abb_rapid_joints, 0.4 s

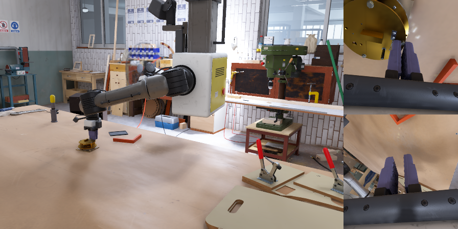R joints 52 60 -39 100 108 -93 54, 489 -324 265, -7 60 -80, -34 -77 -54, 14. L joints 74 16 -94 70 78 -77 -120, 596 62 61, 0 0 -100, 6 -100 0, 5. Torso joints 318. Base. Camera -440 1363 557, 39 -90 -22, -92 -40 1
T_ROB_R: MoveAbsJ [51.7,60.2,-39.2,99.7,108.2,-92.6,53.8], vmax, fine, tool0;
T_ROB_R: g_MoveTo 13.5;
T_ROB_L: MoveAbsJ [74.0,16.0,-93.7,70.1,78.0,-77.1,-120.3], vmax, fine, tool0;
T_ROB_L: g_MoveTo 4.9;
Set_torso [317.5];
Set_base [0.0,0.0,0.0];

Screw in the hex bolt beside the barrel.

T_ROB_L: MoveAbsJ [74.2,16.8,-94.2,70.4,78.6,-76.7,-143.9], vmax, fine, tool0;
T_ROB_L: g_MoveTo 19.9;
